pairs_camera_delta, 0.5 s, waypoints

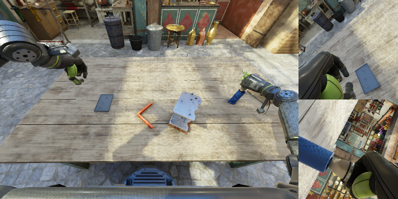R 597 -121 651, 49 -46 74, -86 -39 32, 0, tips 15 43 122, 21 49 125, 4 44 121, -12 47 122, -27 89 109. L -279 -81 453, 1 64 77, 0 77 -64, 4, tips 17 -33 107, 18 -61 108, 7 -43 74, -10 -40 66, -21 -39 60. Base. Head 0 50. Camera 580, 0 -64 -77

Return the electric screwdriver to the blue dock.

R: position x=+0 y=+1 z=+0 rotation rx=-0.2 ry=-0.1 rz=+0.1 thumb thumb_x=+7 thumb_y=+22 thumb_z=-9 index index_x=-3 index_y=-26 index_z=-15 middle middle_x=+0 middle_y=-1 middle_z=-1 ring ring_x=+0 ring_y=+0 ring_z=+0 little little_x=+0 little_y=+0 little_z=+0 | L: position x=-1 y=+0 z=+0 thumb thumb_x=+0 thumb_y=+0 thumb_z=+0 index index_x=+0 index_y=+0 index_z=+0 middle middle_x=+0 middle_y=+0 middle_z=+0 ring ring_x=+0 ring_y=+0 ring_z=-1 little little_x=+0 little_y=+0 little_z=+0 | base forward=+0 left=+0 turn_left=+0.0
